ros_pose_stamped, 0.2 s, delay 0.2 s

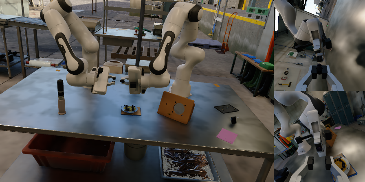R 409 -126 959, -1 100 8, 86 5 -50, 24. L 405 -64 963, 2 -100 -10, -32 8 -94, 10. Camera 1668 50 1460, -91 -2 -40, -6 99 9
right_pose: {position: {x: 0.4093, y: -0.1260, z: 0.9592}, orientation: {x: -0.586, y: -0.340, z: -0.365, w: 0.639}}
right_gripper: {position: 0.0242}
left_pose: {position: {x: 0.4051, y: -0.0641, z: 0.9634}, orientation: {x: 0.127, y: -0.729, z: 0.665, w: 0.100}}
left_gripper: {position: 0.0100}

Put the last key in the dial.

right_pose: {position: {x: 0.4085, y: -0.1563, z: 0.9557}, orientation: {x: -0.586, y: -0.340, z: -0.364, w: 0.639}}
left_pose: {position: {x: 0.4024, y: -0.0404, z: 0.9371}, orientation: {x: 0.217, y: -0.796, z: 0.550, w: 0.130}}
left_gripper: {position: 0.0000}
